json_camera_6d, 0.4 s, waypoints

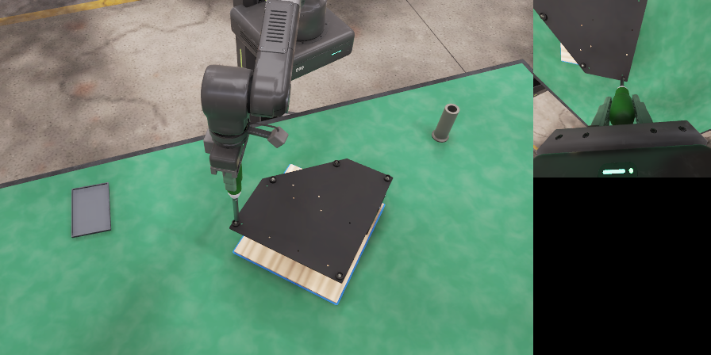R -64 -4 925, -1 58 81, -20 80 -57, 36. Camera 1057, 0 -58 -81
{"arm": {"position": [-0.064, -0.004, 0.925], "rotation": [0.980, 0.164, -0.110, -0.197, 0.798, -0.570], "gripper": 0.036}}

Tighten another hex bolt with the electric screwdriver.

{"arm": {"position": [-0.014, -0.080, 0.954], "rotation": [0.997, 0.072, -0.043, -0.083, 0.815, -0.574], "gripper": 0.026}}
